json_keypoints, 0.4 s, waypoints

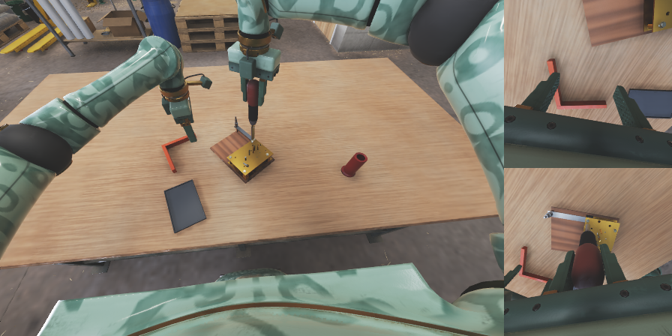R 586 -47 222, 0 1 -100, -50 -87 -1, 35. L 595 156 117, 0 0 -100, -98 -20 1, 80. Base. Camera 173 -6 511, 54 -5 -84, -9 -100 0
{"right": {"points": [586.4, -48.1, 342.1, 599.8, -23.0, 222.2, 572.2, -71.1, 221.9]}, "left": {"points": [595.1, 156.2, 236.7, 545.7, 145.8, 116.9, 643.5, 165.9, 116.4]}, "base": [0.0, 0.0, 0.000]}

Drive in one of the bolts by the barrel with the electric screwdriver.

{"right": {"points": [586.8, -50.3, 340.6, 598.9, -30.5, 220.7, 576.3, -69.8, 220.5]}, "left": {"points": [595.0, 156.1, 236.3, 545.5, 145.7, 116.5, 643.4, 165.8, 116.0]}, "base": [0.1, 0.5, 0.000]}
